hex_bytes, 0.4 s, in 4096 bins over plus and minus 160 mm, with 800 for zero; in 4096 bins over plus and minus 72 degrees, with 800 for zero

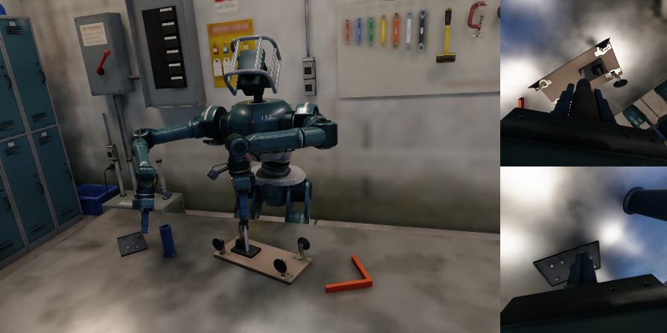R -457 623 1211, -11 93 -34, 45 -26 -85, 2. L -70 491 1041, -1 100 0, -16 0 99, 36. Base. Camera 677, -3 32 95, 100 10 0

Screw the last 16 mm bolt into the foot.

BE99F06B681F8E9BBDFFF805805802800800800FFF800800800
